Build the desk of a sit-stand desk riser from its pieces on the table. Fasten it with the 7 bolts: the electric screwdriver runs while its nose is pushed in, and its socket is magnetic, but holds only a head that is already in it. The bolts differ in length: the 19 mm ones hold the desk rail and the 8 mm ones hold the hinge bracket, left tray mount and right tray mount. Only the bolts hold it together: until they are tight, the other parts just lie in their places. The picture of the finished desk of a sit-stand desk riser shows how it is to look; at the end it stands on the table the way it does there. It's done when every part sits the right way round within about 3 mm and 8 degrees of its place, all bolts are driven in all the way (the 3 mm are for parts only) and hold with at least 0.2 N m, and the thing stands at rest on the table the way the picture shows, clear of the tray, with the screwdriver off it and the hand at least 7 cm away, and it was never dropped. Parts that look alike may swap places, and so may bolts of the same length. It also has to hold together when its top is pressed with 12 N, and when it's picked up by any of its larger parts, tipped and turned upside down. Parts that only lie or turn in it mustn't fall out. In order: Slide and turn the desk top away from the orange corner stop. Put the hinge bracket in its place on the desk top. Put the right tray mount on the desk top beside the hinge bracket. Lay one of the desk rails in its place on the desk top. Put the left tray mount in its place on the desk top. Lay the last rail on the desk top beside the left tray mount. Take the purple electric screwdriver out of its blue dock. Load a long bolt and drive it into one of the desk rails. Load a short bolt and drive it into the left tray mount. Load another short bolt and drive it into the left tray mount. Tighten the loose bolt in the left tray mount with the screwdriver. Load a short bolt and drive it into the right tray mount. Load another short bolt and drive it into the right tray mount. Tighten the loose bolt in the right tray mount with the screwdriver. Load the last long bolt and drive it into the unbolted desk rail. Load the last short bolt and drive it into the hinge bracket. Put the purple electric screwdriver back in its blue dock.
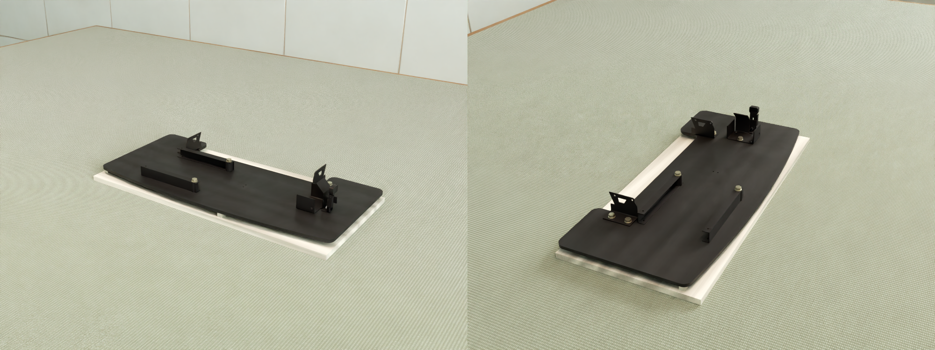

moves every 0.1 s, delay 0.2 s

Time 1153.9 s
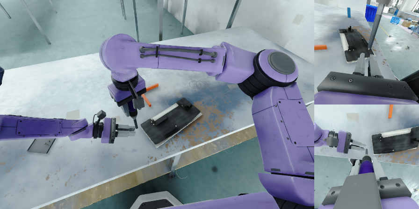C552 R481594326498600503578500562037e565550318 L477635325593534513514500401014e388553279

L486499498
R502496501
R504490504
R511488510e508499499
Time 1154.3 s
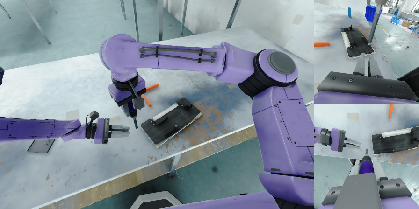C552 R481594326498600503578500562037e565550319 L471635324593533513514500401014e386551276

R521493520
R532501531
R540507538e531515501
R544510542
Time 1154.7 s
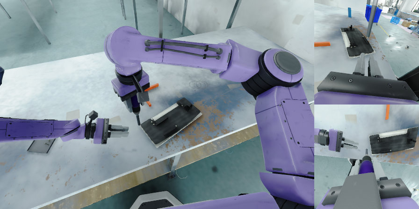C552 R485592329498600503578500562037e567550318 L470634324593533513514500401014e386551275

R546511542
R546512542e531518497
R546512543
R546512544
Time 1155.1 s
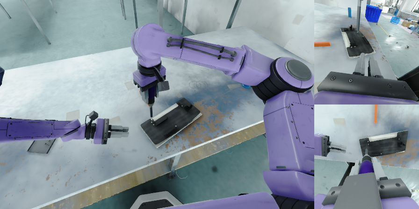C552 R498596342498600503578500562037e577555318 L470635324593534513514500401014e385552275

R545511544e521516496
R545510544
R545510544
R545510544e512514497
